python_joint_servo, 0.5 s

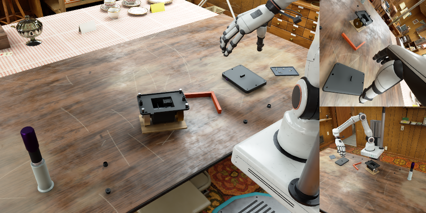R joints 41 14 107 -113 -81 67, 521 -212 160, 24 -8 -97, 35 94 1, 136, tips 21 -14 176, 30 147 177, 6 147 178, -18 148 173, -40 146 147. Torso joints 428. Camera -271 785 766, 66 -46 -60, -58 -82 0
arm.servo_j([0.719, 0.237, 1.873, -1.980, -1.416, 1.178])
arm.gripper.move(0.136)
arm.move_thumb(0.021, -0.014, 0.176)
arm.move_index(0.030, 0.147, 0.177)
arm.move_middle(0.006, 0.147, 0.178)
arm.move_ring(-0.018, 0.148, 0.173)
arm.move_little(-0.040, 0.146, 0.147)
torso.move(0.428)

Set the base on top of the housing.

arm.servo_j([0.635, 0.451, 1.690, -2.166, -1.583, 1.344])
